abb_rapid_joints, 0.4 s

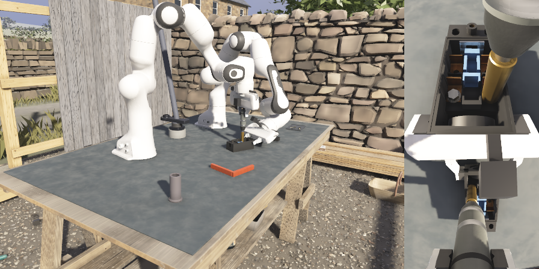R joints 21 9 27 133 -7 39 -8, 404 31 182, 1 1 -100, 88 -47 0, 31. L joints 23 36 -2 126 76 68 19, 438 55 38, -41 -80 -44, -89 45 0, 61. Camera 1057 -1378 490, -52 81 -27, 84 54 2
T_ROB_R: MoveAbsJ [21.2,9.2,27.3,132.7,-6.5,39.2,-8.4], vmax, fine, tool0;
T_ROB_R: g_MoveTo 30.5;
T_ROB_L: MoveAbsJ [22.9,35.6,-2.2,126.3,76.4,68.2,19.2], vmax, fine, tool0;
T_ROB_L: g_MoveTo 60.5;

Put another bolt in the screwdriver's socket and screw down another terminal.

T_ROB_R: MoveAbsJ [20.8,6.5,27.7,132.0,-4.8,42.2,-9.8], vmax, fine, tool0;
T_ROB_R: g_MoveTo 0.0;
T_ROB_L: g_MoveTo 50.5;
